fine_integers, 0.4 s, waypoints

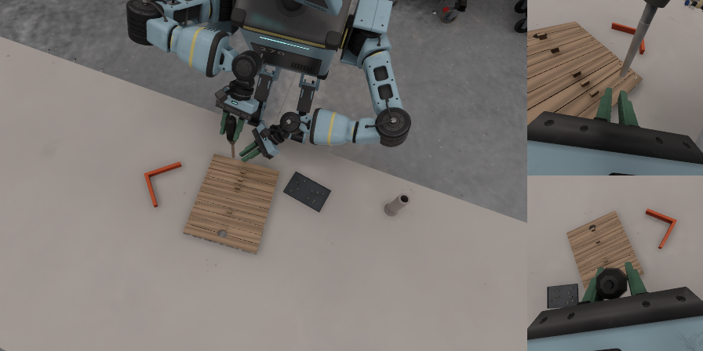R 524 -73 999, 54 -10 -84, -18 -98 0, 35. L 494 -39 824, 51 -65 -56, -78 -62 0, 13. Base. Camera 1010 138 1811, -42 -8 -90, -28 96 5
52362,-7326,99928,29511,-2613,8846,3507,49428,-3860,82438,22190,-10717,11774,1258,0,0,0

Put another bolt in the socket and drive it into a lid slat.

52308,-7988,99835,29508,-2617,8837,10,49368,3118,81910,26952,-8357,9740,1444,9,23,0
